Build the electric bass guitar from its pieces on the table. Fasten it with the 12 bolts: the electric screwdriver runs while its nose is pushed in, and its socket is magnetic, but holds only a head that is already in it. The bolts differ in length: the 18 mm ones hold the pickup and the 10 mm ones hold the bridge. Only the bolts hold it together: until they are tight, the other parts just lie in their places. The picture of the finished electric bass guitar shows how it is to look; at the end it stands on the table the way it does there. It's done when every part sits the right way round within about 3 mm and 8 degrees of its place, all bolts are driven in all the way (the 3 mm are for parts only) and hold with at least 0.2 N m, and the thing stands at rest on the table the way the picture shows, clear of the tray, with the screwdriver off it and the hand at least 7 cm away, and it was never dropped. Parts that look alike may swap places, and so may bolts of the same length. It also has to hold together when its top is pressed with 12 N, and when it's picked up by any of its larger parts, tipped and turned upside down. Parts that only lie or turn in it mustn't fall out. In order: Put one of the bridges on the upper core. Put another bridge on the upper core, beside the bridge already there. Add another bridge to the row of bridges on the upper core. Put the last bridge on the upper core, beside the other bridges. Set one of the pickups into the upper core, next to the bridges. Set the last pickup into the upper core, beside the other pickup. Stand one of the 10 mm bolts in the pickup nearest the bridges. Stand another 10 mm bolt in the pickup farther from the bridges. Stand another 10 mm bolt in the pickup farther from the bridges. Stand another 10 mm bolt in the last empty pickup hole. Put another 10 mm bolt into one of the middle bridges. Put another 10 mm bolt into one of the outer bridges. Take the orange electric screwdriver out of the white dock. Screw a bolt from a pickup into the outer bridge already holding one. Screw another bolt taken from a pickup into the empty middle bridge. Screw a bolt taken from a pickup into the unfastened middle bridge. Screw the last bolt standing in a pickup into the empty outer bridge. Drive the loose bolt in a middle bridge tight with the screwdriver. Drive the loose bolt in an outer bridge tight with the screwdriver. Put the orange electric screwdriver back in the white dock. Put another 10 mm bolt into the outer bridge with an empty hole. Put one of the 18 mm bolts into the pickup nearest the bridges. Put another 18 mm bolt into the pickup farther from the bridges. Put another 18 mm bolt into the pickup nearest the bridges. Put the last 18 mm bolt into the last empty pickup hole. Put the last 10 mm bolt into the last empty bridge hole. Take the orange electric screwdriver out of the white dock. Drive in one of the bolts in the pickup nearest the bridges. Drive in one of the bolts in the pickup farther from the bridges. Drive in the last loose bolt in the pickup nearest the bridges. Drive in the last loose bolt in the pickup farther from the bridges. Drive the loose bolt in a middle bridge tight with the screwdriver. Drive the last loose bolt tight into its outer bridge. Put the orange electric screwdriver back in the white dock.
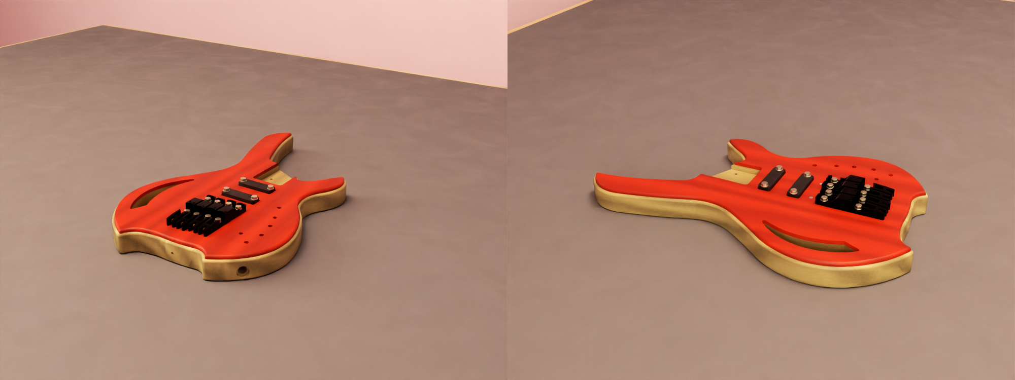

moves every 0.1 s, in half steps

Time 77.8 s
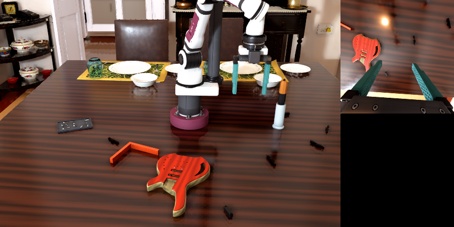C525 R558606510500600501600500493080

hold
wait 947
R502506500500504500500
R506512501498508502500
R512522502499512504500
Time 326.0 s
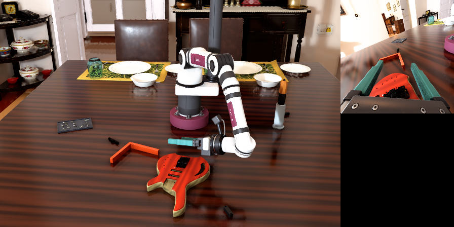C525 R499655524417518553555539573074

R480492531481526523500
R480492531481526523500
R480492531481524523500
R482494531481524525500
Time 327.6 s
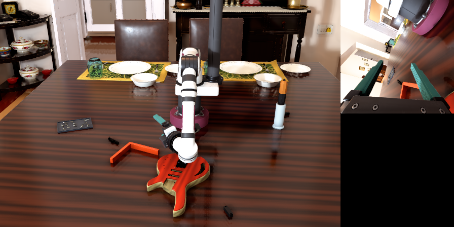C525 R484652547465512593531595500074

R484502518486526526500
R484502518488528526500
R484502516488526526500
R482502515487526524500
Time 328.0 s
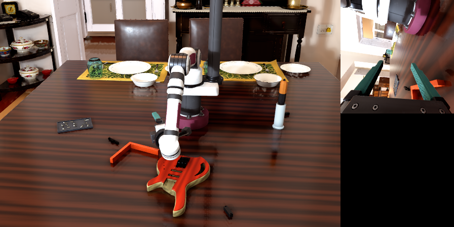C525 R480652551481516597511598486074

R482502515489526524500
R484502514490526526500
R484502512490526526500
R481502511490526526500
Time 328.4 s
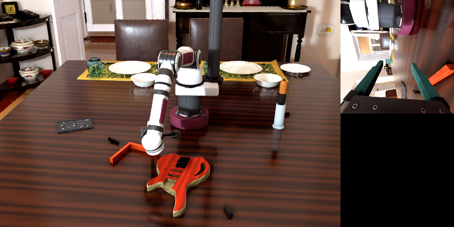C525 R477653554497522598489597478074

R483502510490528526500
R483502508490528526500
R483502508490528526500
R483504506490526526500
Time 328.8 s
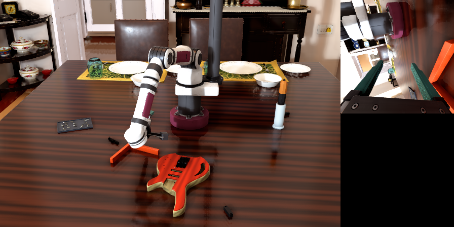C525 R473653556512530595466591476074

R481504507490526526500
R480504505491528523500
R482502505491528523500
R482502505492528525500
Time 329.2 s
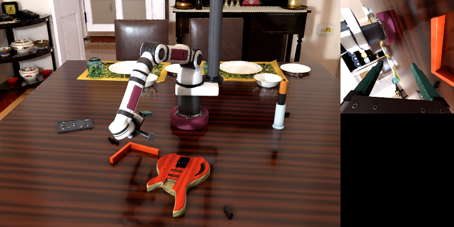C525 R470654558525539589446581479074

R480504505492528525500
R479504505491528523500
R478504503492528525500
R478504503492528525500
